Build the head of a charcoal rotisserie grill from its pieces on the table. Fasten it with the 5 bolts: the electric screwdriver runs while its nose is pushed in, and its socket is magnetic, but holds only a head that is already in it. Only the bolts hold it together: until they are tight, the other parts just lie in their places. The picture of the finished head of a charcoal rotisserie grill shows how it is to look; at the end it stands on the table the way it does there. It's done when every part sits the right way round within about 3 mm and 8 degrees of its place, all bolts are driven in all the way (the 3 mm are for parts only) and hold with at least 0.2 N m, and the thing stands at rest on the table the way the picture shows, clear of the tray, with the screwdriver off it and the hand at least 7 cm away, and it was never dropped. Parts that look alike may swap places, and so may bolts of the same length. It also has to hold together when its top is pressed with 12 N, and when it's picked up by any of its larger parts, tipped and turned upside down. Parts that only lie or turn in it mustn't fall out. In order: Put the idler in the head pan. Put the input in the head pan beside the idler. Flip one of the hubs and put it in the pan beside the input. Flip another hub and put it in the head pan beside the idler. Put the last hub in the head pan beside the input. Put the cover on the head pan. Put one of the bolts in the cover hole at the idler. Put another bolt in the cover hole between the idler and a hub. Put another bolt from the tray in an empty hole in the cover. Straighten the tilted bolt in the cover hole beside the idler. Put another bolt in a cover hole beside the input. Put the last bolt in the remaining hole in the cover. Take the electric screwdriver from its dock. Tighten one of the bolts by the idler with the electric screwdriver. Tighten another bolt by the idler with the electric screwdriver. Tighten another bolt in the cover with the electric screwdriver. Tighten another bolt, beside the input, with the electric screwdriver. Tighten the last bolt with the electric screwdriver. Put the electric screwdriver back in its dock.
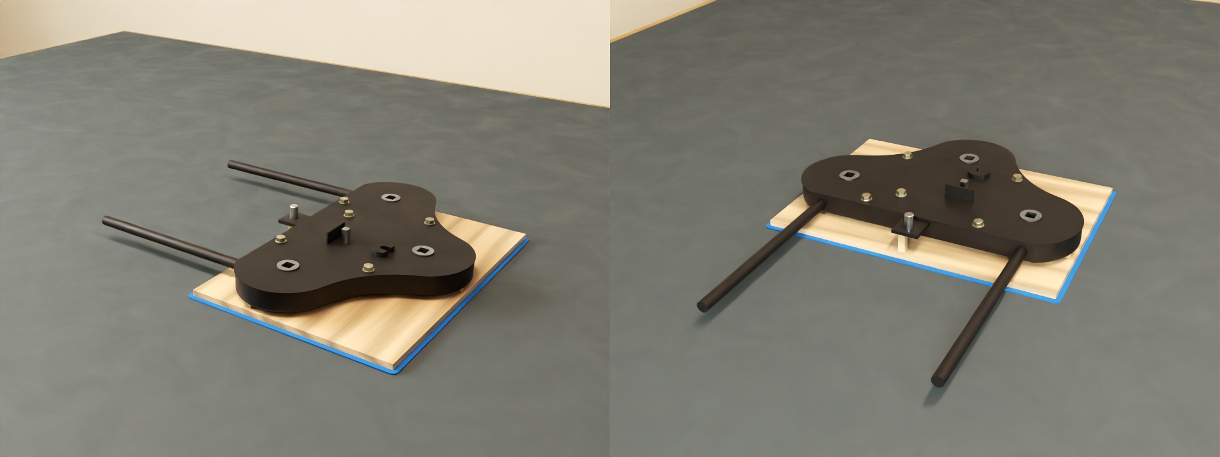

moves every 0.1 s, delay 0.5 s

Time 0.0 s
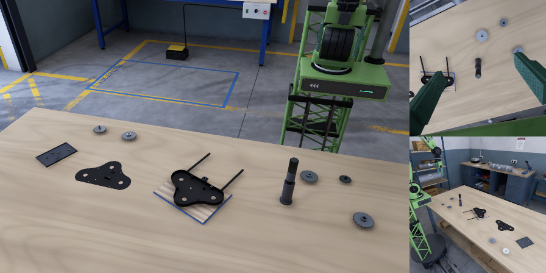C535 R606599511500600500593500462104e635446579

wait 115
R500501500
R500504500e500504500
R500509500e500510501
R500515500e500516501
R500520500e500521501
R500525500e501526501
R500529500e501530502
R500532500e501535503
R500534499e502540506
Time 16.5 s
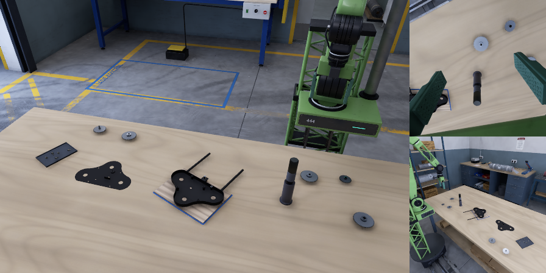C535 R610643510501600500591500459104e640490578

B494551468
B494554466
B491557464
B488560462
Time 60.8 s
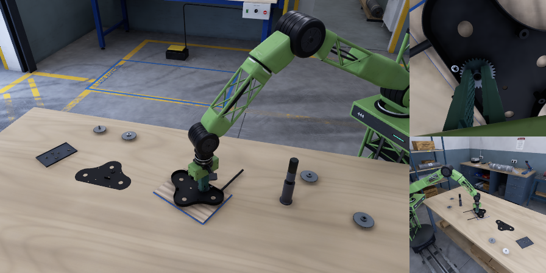C535 R497727481500600499423500437012e574584513

R500497499
R500492499
R501487500
R501482500
R500479500500500500531
R499478500
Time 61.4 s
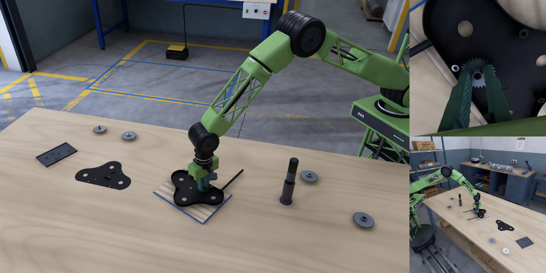C535 R497727481500600500423500437019e574584513

R500482500
R500488500
R500493500
hold
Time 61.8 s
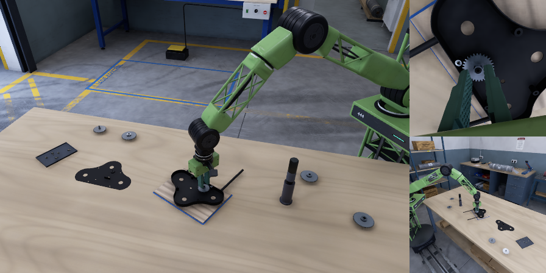C535 R498721481500600500423500437019e576580514

R500499500
hold
hold
hold
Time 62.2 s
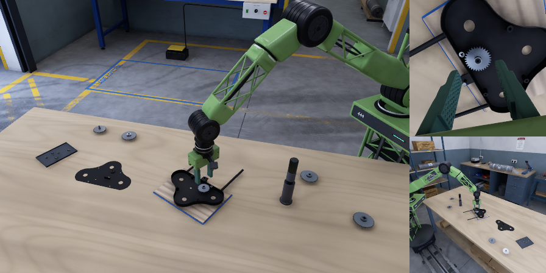C535 R498714481500600499423500437050e579576515

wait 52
B502497499
B508493497
B516487495
B523480492
B531474490
B537470488
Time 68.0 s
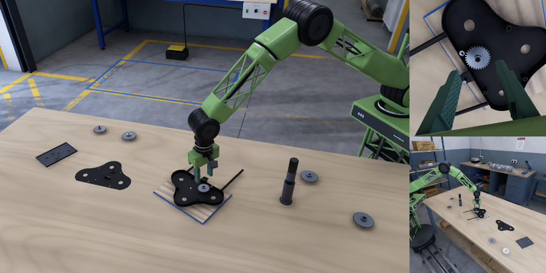C535 R498713481500600500423500437050e579575515

B542466486
B546463484
B550462483
B553461483
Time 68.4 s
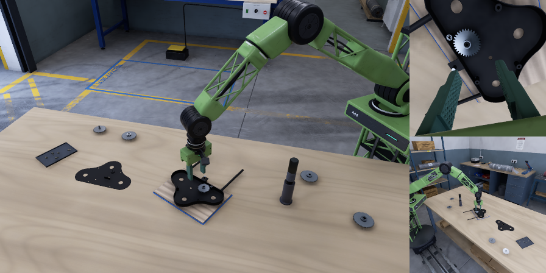C535 R486712489500600500421500438050e565575522

B554460483
B554461483
B553464483
B550466484
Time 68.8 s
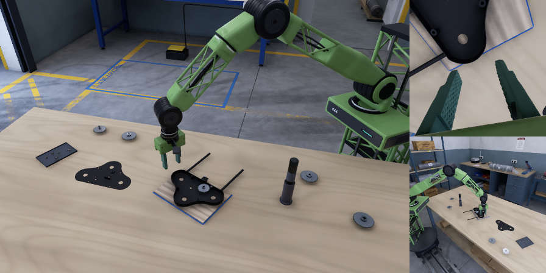C535 R462713503500600499419500441050e545575532

B547469485
B542474487
B536478489
B529482491
